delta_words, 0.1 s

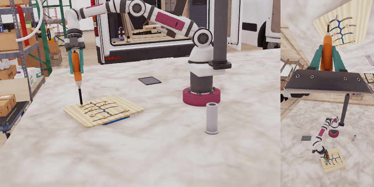R -285 253 1144, 3 91 -41, 100 1 10, 31. Camera 443, -2 31 95, 100 6 0

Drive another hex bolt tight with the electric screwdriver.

R down 1 close 31
